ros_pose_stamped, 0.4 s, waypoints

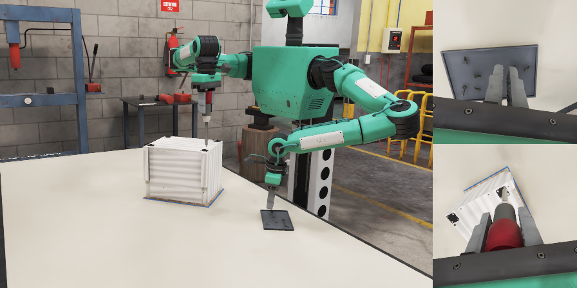R 592 115 353, -1 1 -100, 95 32 -1, 36. L 476 327 49, 4 -8 -100, -79 -61 2, 7. Base. Camera 1371 1210 559, -58 -78 -24, -80 60 2
right_pose: {position: {x: 0.5923, y: 0.1149, z: 0.3530}, orientation: {x: -0.581, y: -0.814, z: 0.000, w: 0.007}}
right_gripper: {position: 0.0360}
left_pose: {position: {x: 0.4758, y: 0.3272, z: 0.0490}, orientation: {x: 0.898, y: -0.439, z: 0.036, w: 0.027}}
left_gripper: {position: 0.0070}
base: {forward: 0.0000, left: 0.0000, turn_left: 0.000}

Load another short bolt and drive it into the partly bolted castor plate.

right_pose: {position: {x: 0.5918, y: 0.1151, z: 0.3541}, orientation: {x: -0.581, y: -0.814, z: 0.000, w: 0.007}}
right_gripper: {position: 0.0267}
left_pose: {position: {x: 0.4758, y: 0.3310, z: 0.0320}, orientation: {x: 0.887, y: -0.461, z: 0.033, w: 0.014}}
left_gripper: {position: 0.0085}
base: {forward: -0.0001, left: -0.0003, turn_left: 0.000}
